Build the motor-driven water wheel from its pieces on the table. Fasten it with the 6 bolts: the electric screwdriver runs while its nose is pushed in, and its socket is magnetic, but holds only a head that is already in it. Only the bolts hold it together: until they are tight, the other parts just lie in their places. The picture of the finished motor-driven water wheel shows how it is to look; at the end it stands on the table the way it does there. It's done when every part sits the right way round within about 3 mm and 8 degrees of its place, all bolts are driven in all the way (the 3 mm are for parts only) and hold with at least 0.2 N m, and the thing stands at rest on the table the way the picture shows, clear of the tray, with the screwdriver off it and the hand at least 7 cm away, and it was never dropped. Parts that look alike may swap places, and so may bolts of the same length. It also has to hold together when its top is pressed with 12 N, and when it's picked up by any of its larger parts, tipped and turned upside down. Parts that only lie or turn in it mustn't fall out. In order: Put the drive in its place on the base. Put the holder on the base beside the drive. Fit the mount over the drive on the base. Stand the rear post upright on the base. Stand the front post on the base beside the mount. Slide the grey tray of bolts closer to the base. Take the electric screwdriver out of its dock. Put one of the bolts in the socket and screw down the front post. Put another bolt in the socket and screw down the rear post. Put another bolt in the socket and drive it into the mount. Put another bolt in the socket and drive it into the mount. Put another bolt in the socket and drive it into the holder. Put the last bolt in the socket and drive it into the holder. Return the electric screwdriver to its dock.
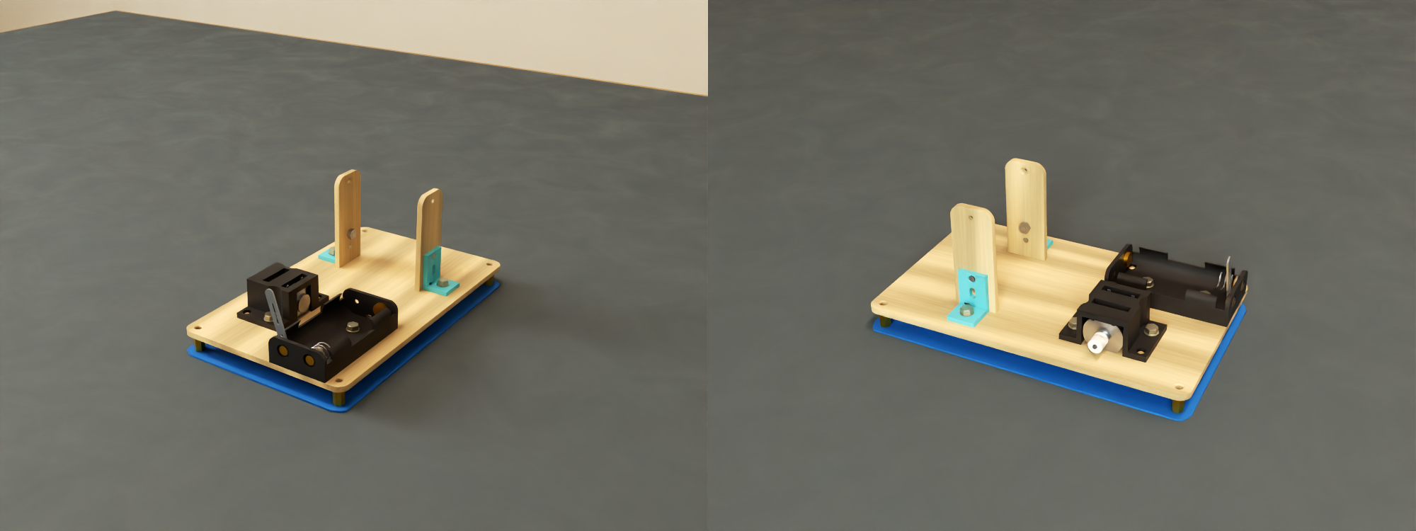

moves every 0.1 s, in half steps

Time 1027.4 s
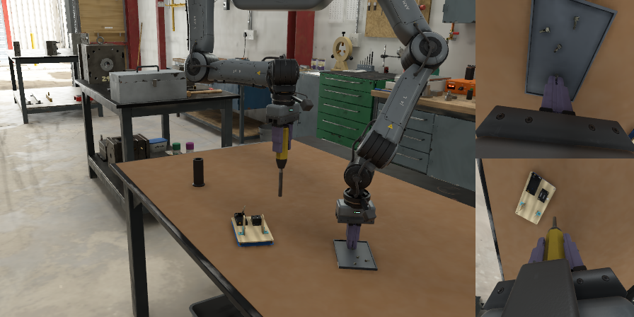C517 R533584553500600500565500576032e474532611 L580645524500600507400499507002e622517544

R500498500500496500500 L499488503
R500498500500492500500 L495476498499502503500
R500498500500488500500 L487466494498506507500
R499498498500486500500 L466464489493514515500
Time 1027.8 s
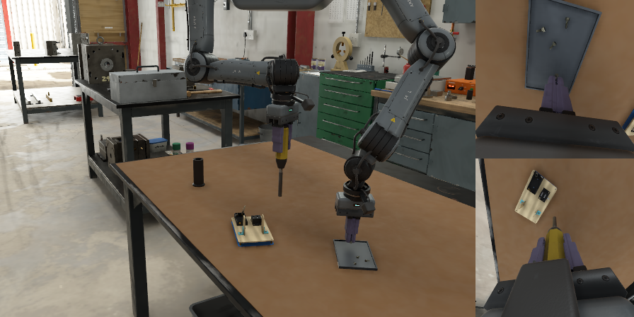C517 R533584553500600500559500581032e473533611 L578639523496600506401496510002e626514543

R501500497500484500500 L443468485488524526500
R500500500500484500500 L424476486484534536500
R500498500500484500500 L413482486478540543500
R499498498500484500500 L412486495472540545500
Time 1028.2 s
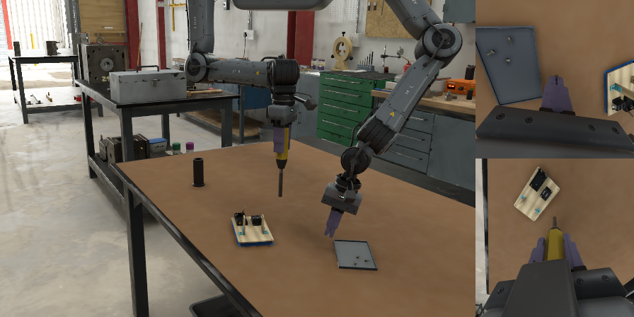C517 R533585553500600500548500587032e474533612 L561634520469595496412473538002e630512543

R499498498500484500500 L417488506468540544500
R500498500500482500500 L424490519463538544500
R500498500500484500500 L430490529459536544500
R500498500500484500500 L440492540456534541500
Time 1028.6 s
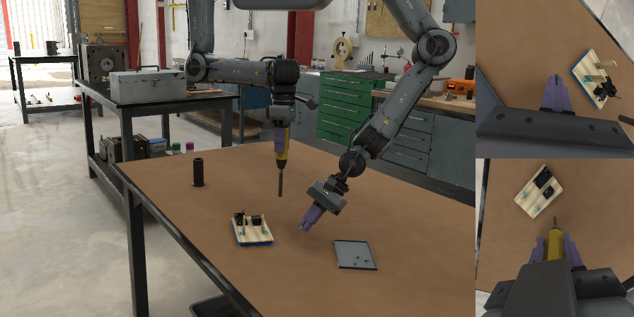C517 R533584552499600500537500593032e474533613 L544631525438577485438464570002e630515548

R500498500500484500500 L450494549453530539500
R500500500500484500500 L457496561450528538500
R500500500499484498500 L463498572448524537500
R500498500499484498500 L472496577448518533500
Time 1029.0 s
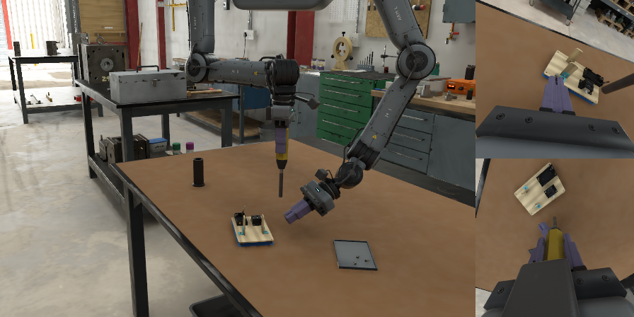C517 R533585552500600500525500597032e474533614 L535630539416548476463481591002e623523559

R498498501500486500500 L479494581451514529500
R499498498500490500500 L486492565462510523500
R499498498500494500500 L492488546474506516500
R501498497 L498488522486504508500
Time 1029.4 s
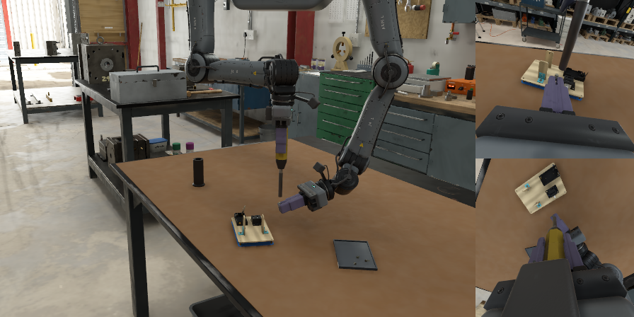C517 R533585552500600500518500598032e474533615 L533628552408528472471500596002e612531575

L500492506
L502494499
L500498500
hold
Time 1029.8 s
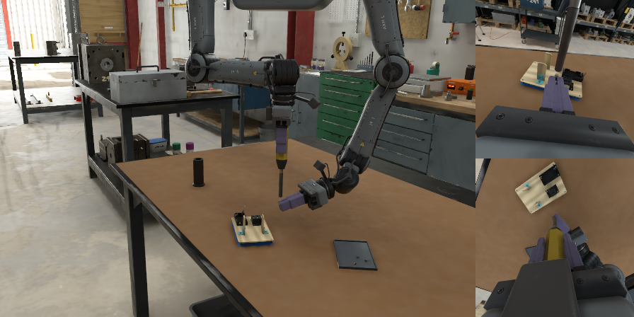C517 R533585552500600500518500598032e474533615 L533627552408528472471501596002e613530575

hold
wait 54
R500500500
R497508499
R497512499
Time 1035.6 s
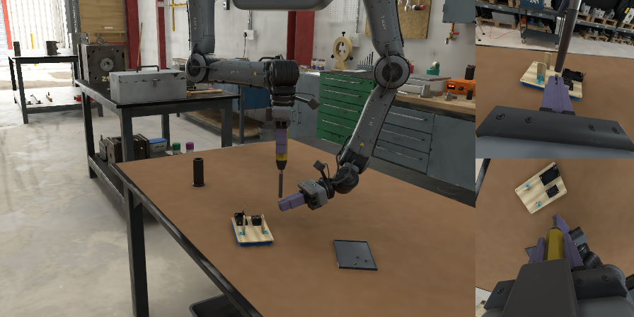C517 R533586552500600500518500598032e475533615 L533627552408528472471501596002e612530575

R498512501
R498508501
R497506499500498500500
R499504498500492500500
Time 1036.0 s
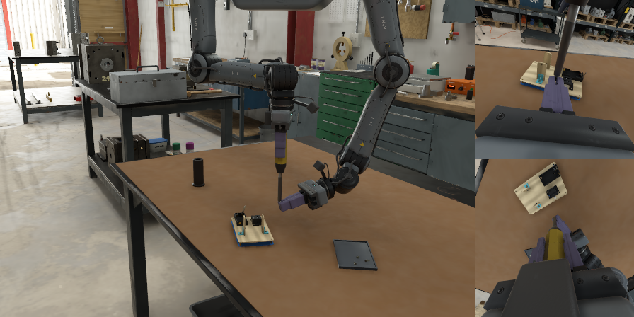C517 R532588552501600500518500598032e476533617 L533627552408528472471501596002e612530575

R500502500500478500500
R500502500498464501500 L500496500
R500502500498458501500
R502500499500456500500
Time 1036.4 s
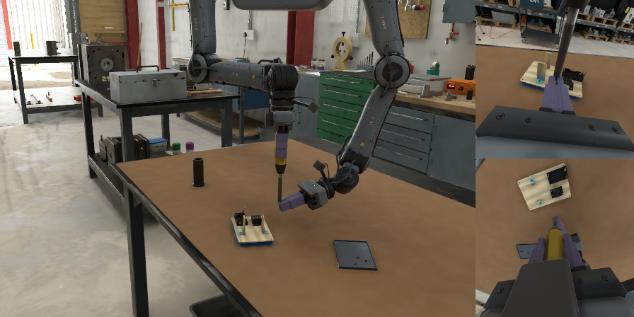C517 R532588552500600500494500600032e476534618 L533627552408528472471501596002e613530575

R502498499500456500500
R500500500500456500500
R498500501500456500500
R496500501500456500500
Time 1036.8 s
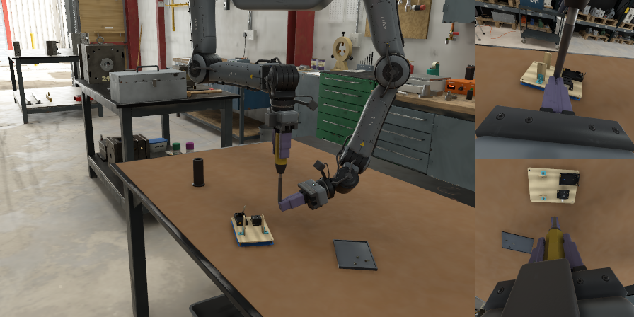C517 R532588552500600500460500592032e475534620 L533627552408528472471501596001e613530575

R497500499500456500500
R497500499500456500500
R499500498500458500500
R501500497499458503500
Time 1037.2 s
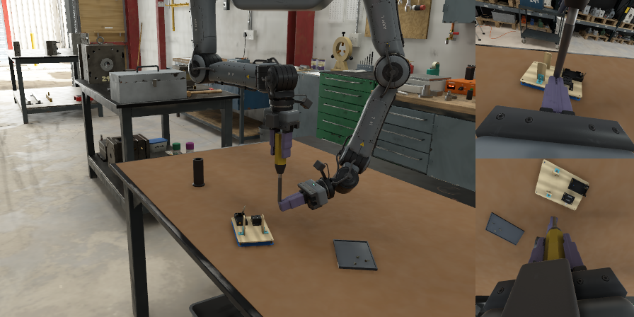C517 R532588552501600500432501573032e476534622 L533627552408528472471501596001e613530575

R502500499501456502500
R500498500500456500500
R501500502498456501500
R500500500500456500500
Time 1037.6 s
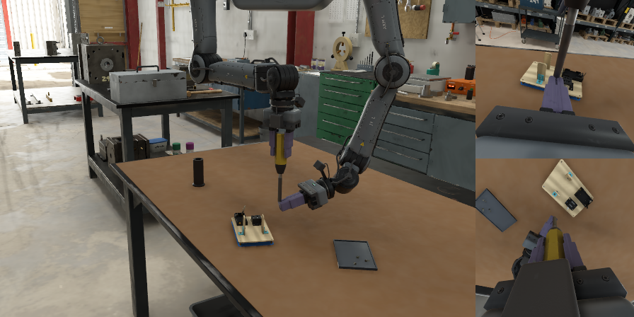C517 R532588552500600500411501546032e476534622 L533627552408528472471501596001e613530575

R499500498500456500500
R499498498500458500500
R497498499500458500500
R500500500498464501500
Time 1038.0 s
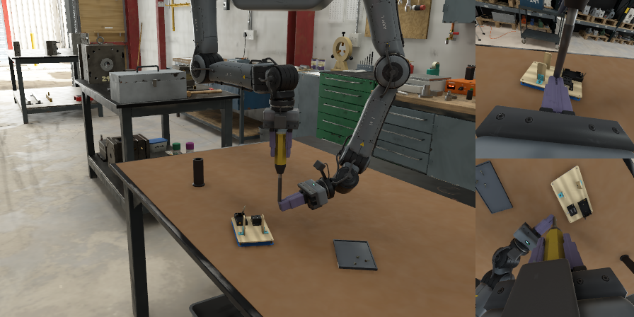C517 R532588552501600500401501514032e477534624 L533627552408528472471501596001e613530575

hold
R500500500501500502500
hold
hold
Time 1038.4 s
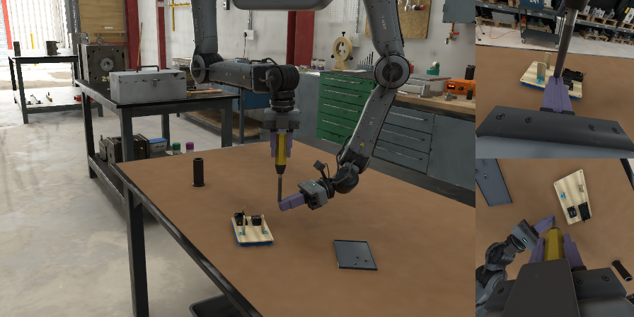C517 R532588552501600500400501508032e477534623 L533627552408528472471501596001e613530575

hold
hold
hold
hold
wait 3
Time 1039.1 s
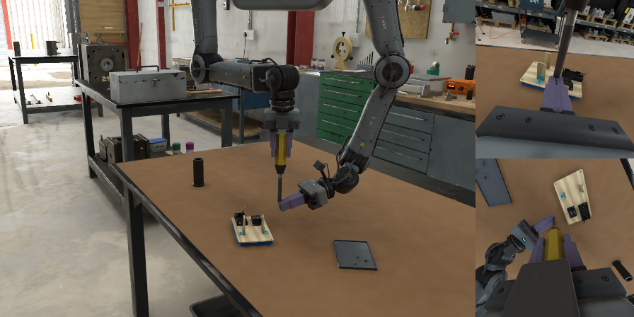C517 R532588552501600500400501508032e477534623 L533627552408528472471501596001e613530575

R499498498
hold
R500496500
hold
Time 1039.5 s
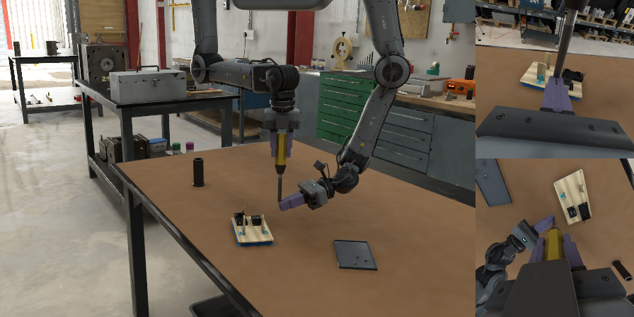C517 R532588552501600500400501508032e477534623 L533626552408528472471501596001e613530575

hold
hold
hold
hold
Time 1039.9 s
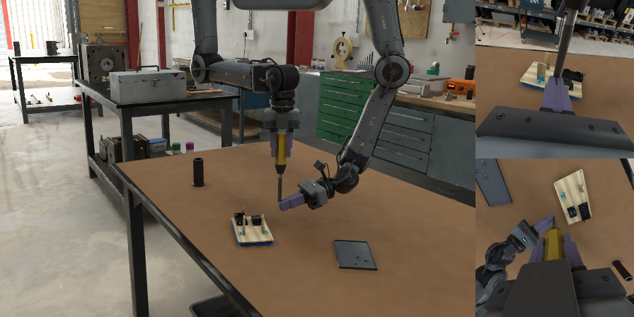C517 R532588552501600500400501508032e477534623 L533626552408528472471501596001e613530575

hold
hold
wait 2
R500500500
hold
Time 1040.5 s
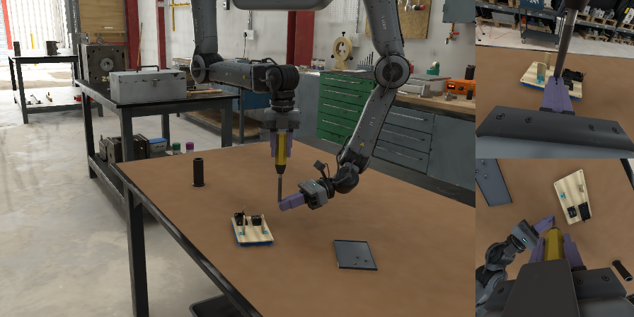C517 R532588552501600500400501508032e477534623 L533627552408528472471501596002e613530575

R500500500
hold
R500500500
hold
hold
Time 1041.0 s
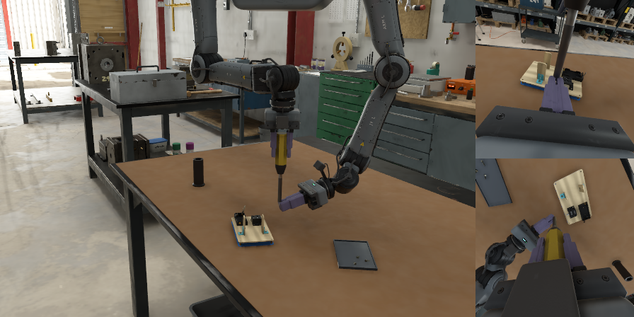C517 R532588552500600500400500508032e477534623 L533627552408528472471501596002e613530575

hold
hold
hold
hold
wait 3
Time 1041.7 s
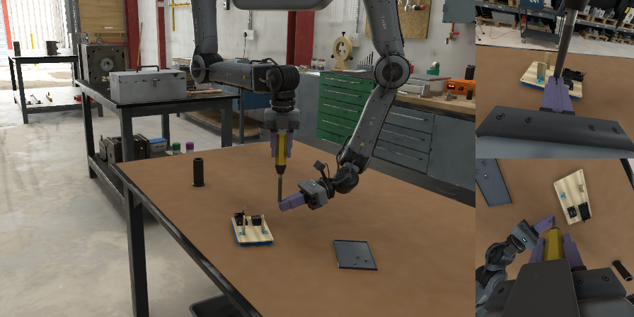C517 R532588552500600500400500508032e477534623 L533627552408528472471501596002e613530575

hold
hold
hold
hold
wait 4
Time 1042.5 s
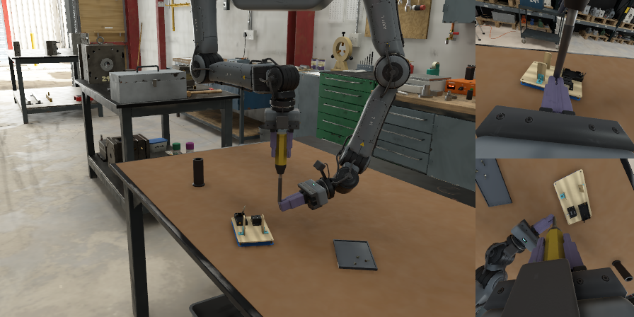C517 R532588552500600500400500508032e477534623 L533627552408528472471501596002e613530575

hold
hold
hold
hold
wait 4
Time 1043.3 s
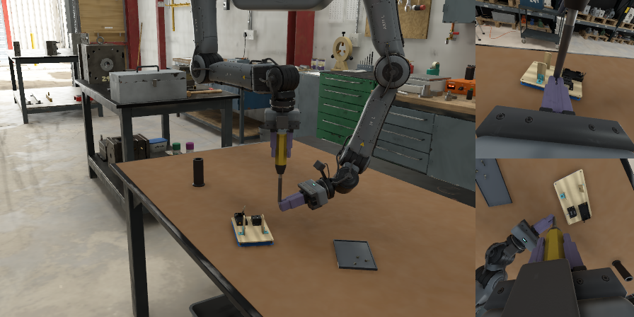C517 R532588552500600500400500508032e477534623 L533627552408528472471501596002e613530575

hold
hold
hold
hold
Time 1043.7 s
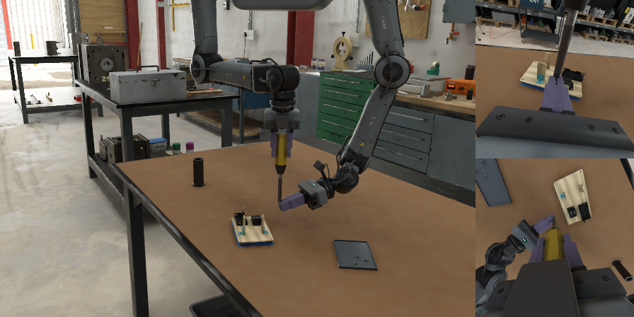C517 R532588552500600500400500508032e477534623 L533627552408528472471501596002e613530575

hold
hold
hold
hold
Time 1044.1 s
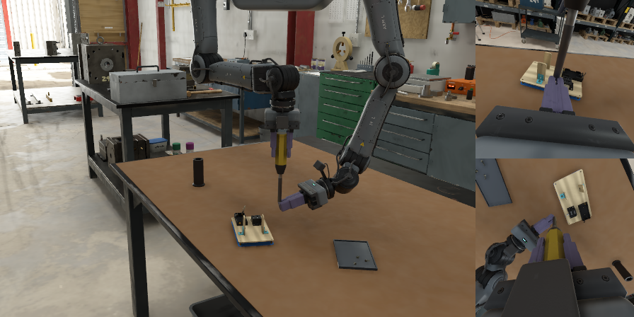C517 R532588552500600500400500508032e477534623 L533627552408528472471501596002e613530575

hold
hold
hold
hold
